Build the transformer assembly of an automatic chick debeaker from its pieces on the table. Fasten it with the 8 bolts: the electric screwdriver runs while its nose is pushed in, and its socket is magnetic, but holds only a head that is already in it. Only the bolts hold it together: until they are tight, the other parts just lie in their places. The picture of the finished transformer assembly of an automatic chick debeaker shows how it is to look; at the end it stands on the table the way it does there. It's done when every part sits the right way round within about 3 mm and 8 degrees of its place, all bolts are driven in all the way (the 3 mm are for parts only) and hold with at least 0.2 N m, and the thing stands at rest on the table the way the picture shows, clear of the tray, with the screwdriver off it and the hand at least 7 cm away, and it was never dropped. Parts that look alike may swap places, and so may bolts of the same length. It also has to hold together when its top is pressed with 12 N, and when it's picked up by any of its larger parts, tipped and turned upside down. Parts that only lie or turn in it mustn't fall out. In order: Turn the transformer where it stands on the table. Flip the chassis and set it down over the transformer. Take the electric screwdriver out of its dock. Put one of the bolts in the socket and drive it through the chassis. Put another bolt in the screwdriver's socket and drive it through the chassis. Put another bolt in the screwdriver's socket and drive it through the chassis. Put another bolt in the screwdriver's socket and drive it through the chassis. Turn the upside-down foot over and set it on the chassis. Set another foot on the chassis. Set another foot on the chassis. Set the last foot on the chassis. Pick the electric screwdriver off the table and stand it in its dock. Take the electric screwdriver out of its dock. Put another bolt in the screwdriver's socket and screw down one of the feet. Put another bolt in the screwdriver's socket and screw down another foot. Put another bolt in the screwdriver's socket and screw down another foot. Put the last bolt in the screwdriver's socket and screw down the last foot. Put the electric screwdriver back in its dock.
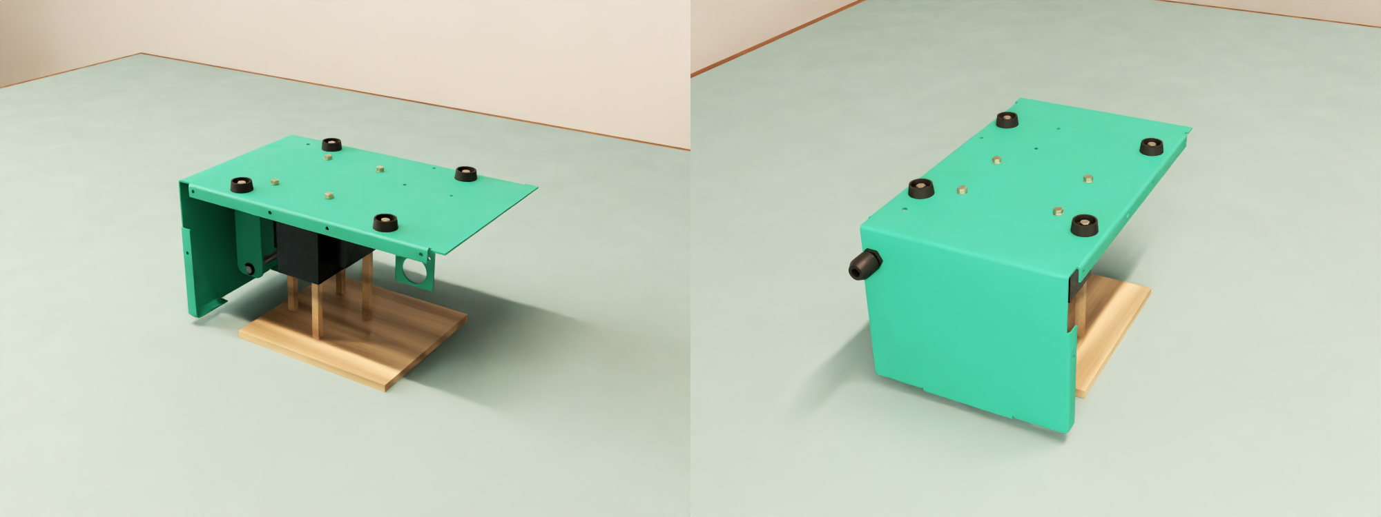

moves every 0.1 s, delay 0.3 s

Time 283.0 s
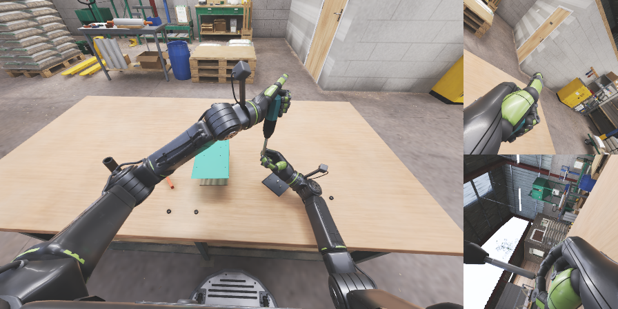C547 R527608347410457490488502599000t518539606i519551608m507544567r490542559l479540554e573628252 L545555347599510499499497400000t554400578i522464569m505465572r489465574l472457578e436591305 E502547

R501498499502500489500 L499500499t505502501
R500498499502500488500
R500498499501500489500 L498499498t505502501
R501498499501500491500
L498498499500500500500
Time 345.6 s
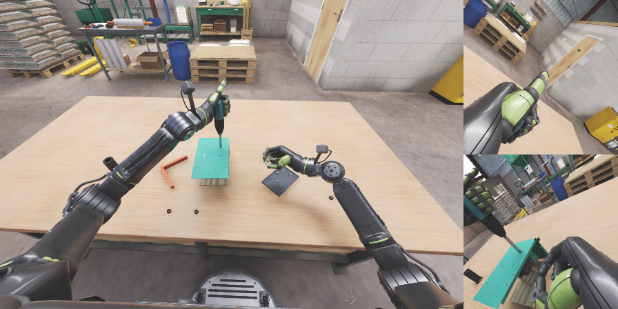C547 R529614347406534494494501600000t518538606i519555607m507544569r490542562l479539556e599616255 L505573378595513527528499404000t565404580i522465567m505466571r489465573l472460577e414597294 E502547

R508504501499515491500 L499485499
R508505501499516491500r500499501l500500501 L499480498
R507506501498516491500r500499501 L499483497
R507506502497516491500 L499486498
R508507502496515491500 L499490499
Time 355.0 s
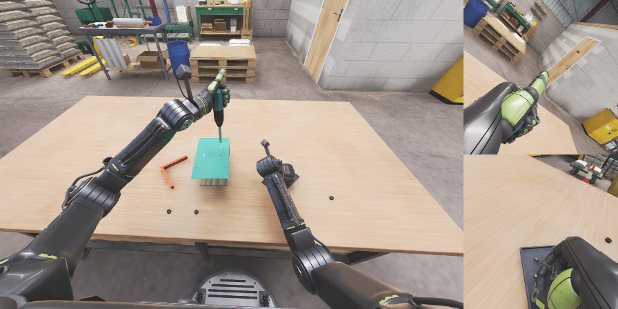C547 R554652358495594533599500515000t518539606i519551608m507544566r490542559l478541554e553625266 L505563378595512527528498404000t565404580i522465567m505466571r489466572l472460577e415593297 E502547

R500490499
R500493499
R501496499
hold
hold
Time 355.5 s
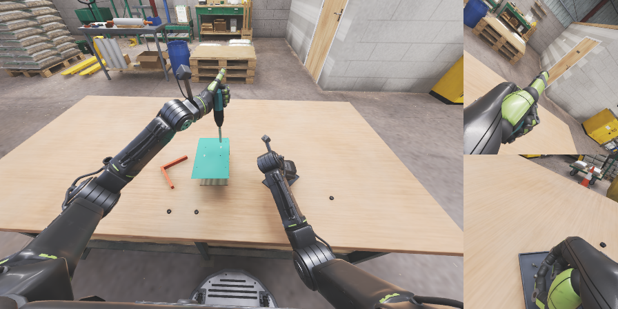C547 R554646358495594533599500515000t518539606i519551608m507544567r490542560l478541554e554624268 L505563378595512527528498404000t565404580i522465567m505466571r489466572l472460577e415593297 E502547

hold
hold
Rt500502499
hold
hold
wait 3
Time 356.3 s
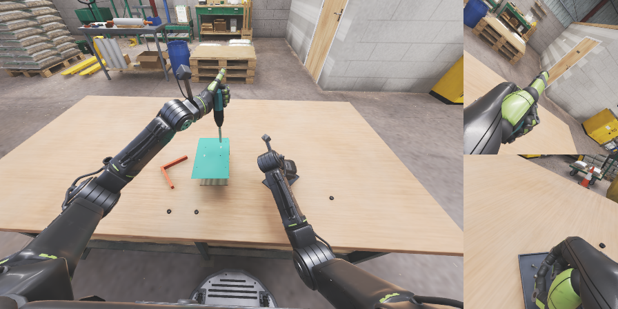C547 R554646358495594533599500515000t518539606i519551608m507544567r490542560l478541554e554624268 L505563378595512527528498404000t565404580i522465567m505466571r489466572l472460577e415593297 E502547

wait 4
R500498499
R499497499501499500500
R499494498503497501500
R498491497505495502500
R497487496508492502500e514504490
R495483495510489503500
R494481495511487504500
R493479495512486504500
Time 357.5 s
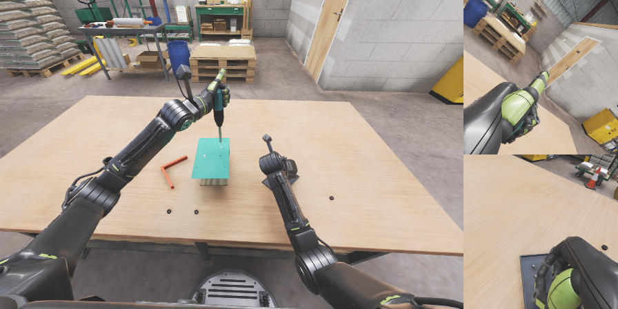C547 R553643358491592538598501521000t518539606i519551608m507544567r490542560l478541554e555625266 L505563378595512527528498404000t565404580i522465567m505466571r489466572l472460577e415593297 E502547

R493479495512486505500e519505483
R494479495512487506500
R495480495512486506500
R494480495511486507500
R494480495511486508500
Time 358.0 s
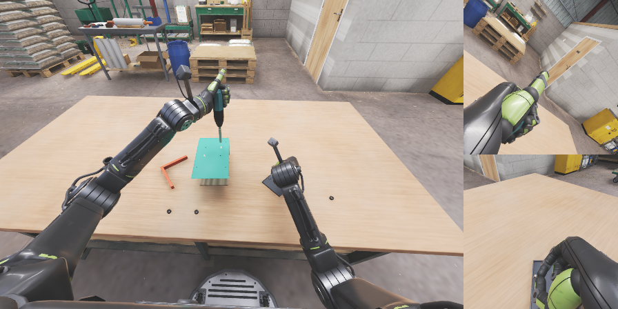C547 R549632356474581552590501544000t518539606i519551608m507544567r490542560l478541554e565628257 L505564378595512527528498404000t565404580i522465567m505466571r489466572l472460576e415593297 E502547

R494481495510486508500
R493482495510486508500e523496489
R494481495510487509500
R494482495509487510500
R494482496508486510500
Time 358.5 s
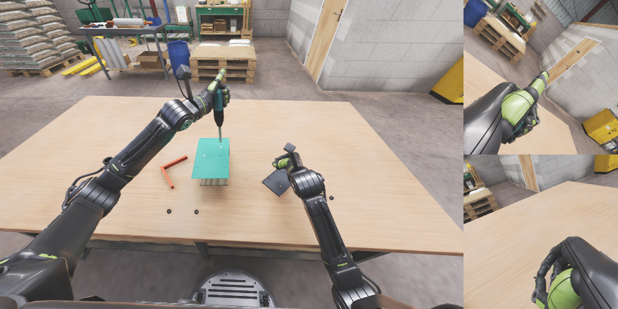C547 R544621354449565557575501566000t518539606i519551608m507544567r490542560l478541554e575629249 L505563378595512527528498404000t565404580i522465567m505466571r489466572l472460576e415593297 E502547

R494483496508486510500
R494483496508486511500 L502495497
R493484496507486511500 L505491494
R493484497506486511500 L511484491500502501500
R492484497505486512500 L516478488500503501500
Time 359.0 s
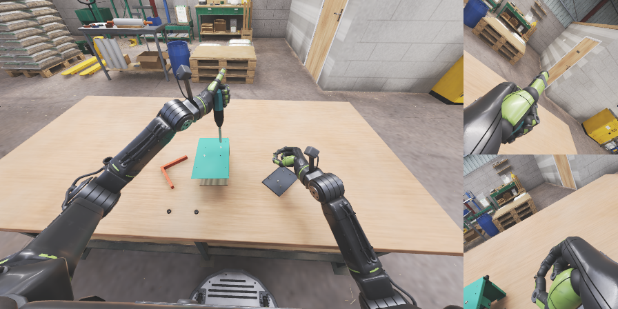C547 R540612352425544549555501583000t518539606i519551608m507544567r490542560l478541554e587625244 L505564378595512527528498404000t565404580i522465567m505466571r489466572l472460576e415593297 E502547

R492485496505486512500 L520471484500503501500e510486513
R492485496505486512500 L524465481500504501500
R493486496504488512500 L524465480500504501500
R495488497503490512500 L522468482500504501500
R495491498502491512500e509488508 L520470483500504501500e514481512
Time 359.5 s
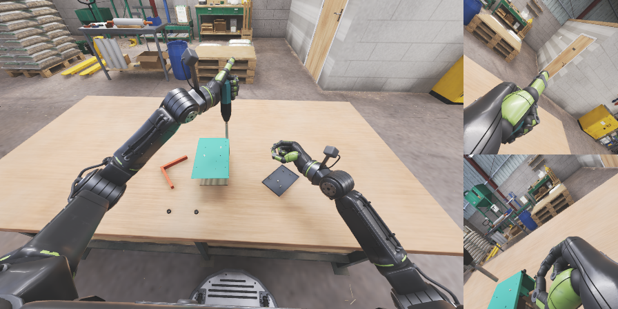C547 R535602350407521531531501595000t518539606i519551608m507544567r490542560l478541554e602617246 L513553372596512523524498403000t565404580i522465567m505466571r489466572l472460576e419589301 E502547

R495491499502492513500t501503499 L522467482500504501500r500499495
R493490497502491515500 L525465480500504501500
R492490496502491517500 L525464479500504501500e521475513
R493490496503491517500 L525463479500504501500
R493490497503491517500t500502499 L525463479500504501500e520469510
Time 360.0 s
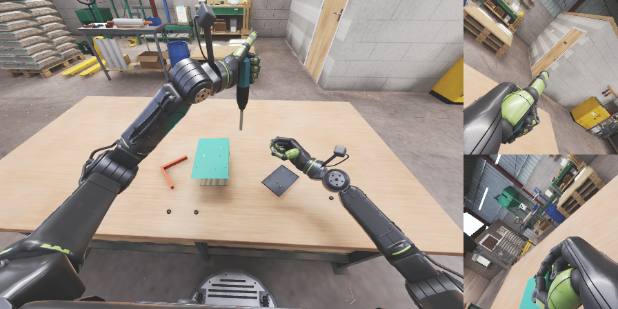C547 R532597349401497514514501599000t518539606i519551608m507544567r490542560l478541554e608610250 L526536362598512516516498401000t565404580i522465567m505466571r489466572l472460576e428580308 E502547

R493490497502492516500 L524464480500504500500e513462508
R493492497501493514500 L521469483500504501500
R494493498501494512500 L517474485500503501500e514475503
R495494498501495509500e484505506 L512481489
R496496498501497506500 L507487493500501500500e506489501
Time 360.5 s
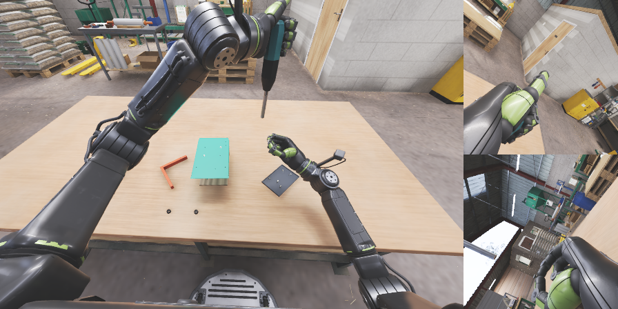C547 R529591347406466498498499600000t518539606i519551608m507544567r490542560l478541554e588623251 L541517352599512508509498400000t565404580i522465567m505466571r489466572l472460576e439564314 E502547

L502494496
hold
L498498498500500501500
hold
hold
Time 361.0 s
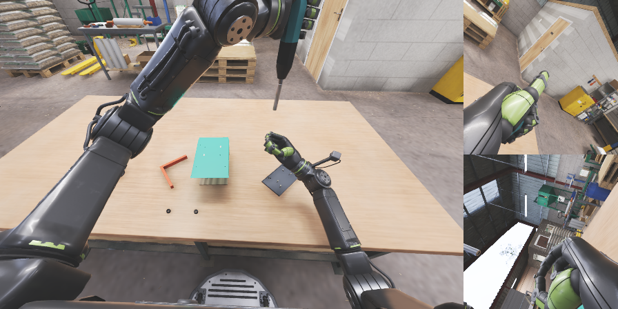C547 R528588346411455492492497600000t518539606i519551608m507544567r490542560l478541554e581626252 L546509348599512506506498400000t565404580i522465567m505466571r489466572l472460576e444555315 E502547

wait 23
R499499499500498500500 L499502498500501501500
R499499499500497500500 L499507498500502501500
R499499499500495500500 L499514497500504501500
R499499499500494500500 L500520496500505501500
R499499500500493500500 L500526495500506501500
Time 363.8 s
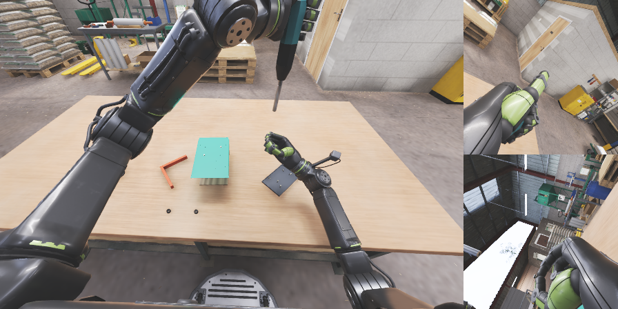C547 R528588346411455490490498599000t518539606i519551608m507544567r490542560l478541554e581626253 L546511348599512504505498400000t565404580i522465567m505466571r489466572l472460576e444556315 E502547

R499499499499493500500 L500530495501507501500e489522496
R499499499500494500500 L500528495501506501500
R499499499500496500500 L499523496500505501500
L499518496500504501500
L499511497
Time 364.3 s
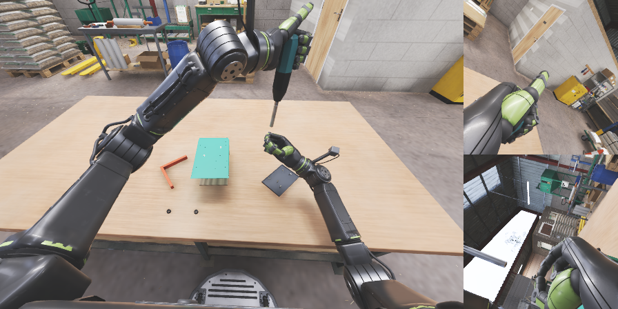C547 R528589346413455480479499598000t518539606i519551608m507544567r490542560l478541554e582624257 L547525346599513494495498400000t565404580i522465567m505466571r489466572l472460576e440567313 E502547

L500506498
L499503499
L499500499
hold
hold
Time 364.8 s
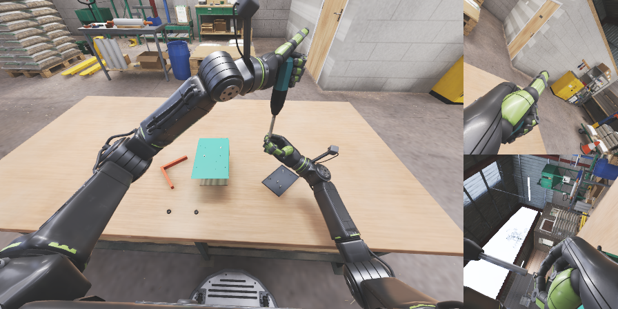C547 R528589346414455478476499597000t518539606i519551608m507544567r490542560l478541554e583623258 L547533345599512490490499400000t565404580i522465567m505466571r489466572l472460576e438574312 E502547

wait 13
L497499499
L496500499
hold
hold
hold
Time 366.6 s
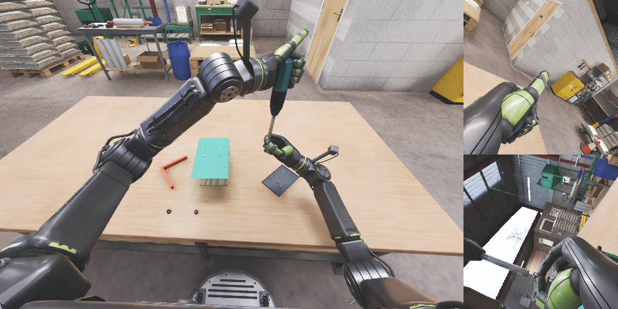C547 R528589346414455478476499597000t518539606i519551608m507544567r490542560l478541554e583623258 L547534345599513490490498400000t565404580i522465567m505466571r489466572l472460576e437574312 E502547

hold
hold
hold
L499498498
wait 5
Rt499502499
hold
hold
Rt500502499 L499500498
L498501498
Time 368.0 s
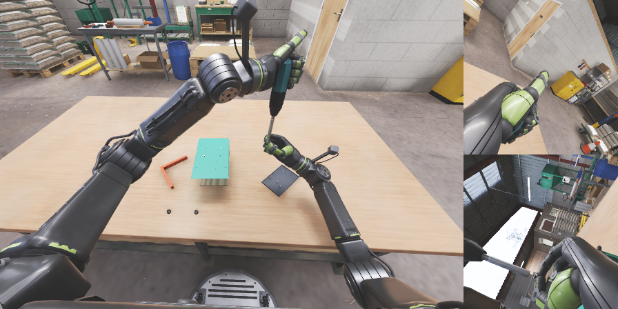C547 R528589346414455478476499597000t518539606i519551608m507544567r490542560l478541554e583623258 L547534345599513490490498400000t565404580i522465567m505466571r489466572l472460576e437574311 E502547

L498502498
L498501499
L499501499e497499500
L499501499
hold
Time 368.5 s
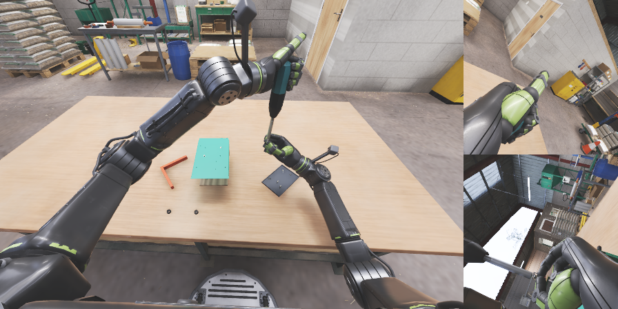C547 R528589346414455478476499597000t517539606i519551608m507544567r490542560l478541554e583623258 L546536345599513490490498400000t565404580i522465567m505466571r489466572l472460576e437575311 E502547

L499499498
L500499498
R499498498500500499500
R499498499501500496500 L500499499
R500498499502500492500 L500499499
R501498499503500490500 L499499499
